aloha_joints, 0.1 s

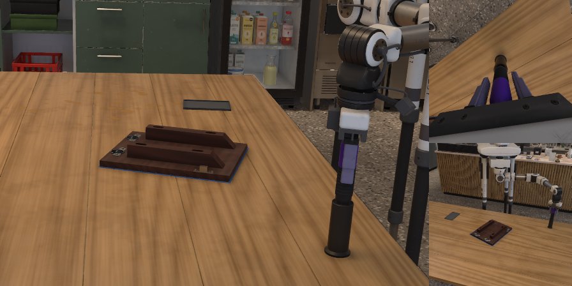R joints -83 91 91 73 88 89 53, 668 447 160, 0 -1 -100, 68 73 0, 48. Torso joints 659. Base. Camera 1517 1317 591, -52 -80 -31, -85 53 5
[-1.451, 1.593, 1.590, 1.279, 1.538, 1.558, 0.921, 0.43, 0.659, 0.000, 0.000, 0.000]

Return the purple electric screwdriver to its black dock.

[-1.451, 1.612, 1.577, 1.279, 1.524, 1.575, 0.921, 0.43, 0.659, 0.000, 0.000, 0.000]
